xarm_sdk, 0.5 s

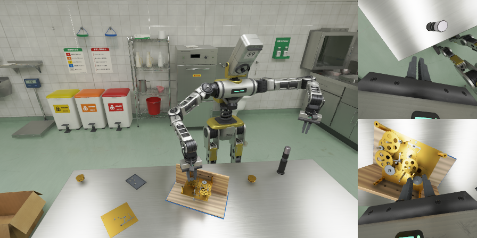R 477 -453 897, 4 6 -100, -2 -100 -6, 25. L 430 298 1055, 0 -1 -100, -77 -64 1, 7. Base. Camera 1222 -718 1650, -87 22 -44, 25 97 0
right.set_servo_cartesian([477.3, -453.5, 897.3, -176.5, -2.1, -1.3])
right.set_gripper_position(195)
left.set_servo_cartesian([430.4, 298.5, 1055.3, 179.6, -0.1, -49.9])
left.set_gripper_position(51)
base.move(0.0, 0.0, 0.0)

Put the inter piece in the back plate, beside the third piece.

right.set_servo_cartesian([480.3, -449.9, 897.2, -181.1, 1.4, -2.1])
right.set_gripper_position(2)
left.set_servo_cartesian([430.5, 298.5, 1054.9, 179.6, 0.0, -50.0])
left.set_gripper_position(64)
base.move(-0.1, 0.0, 0.0)
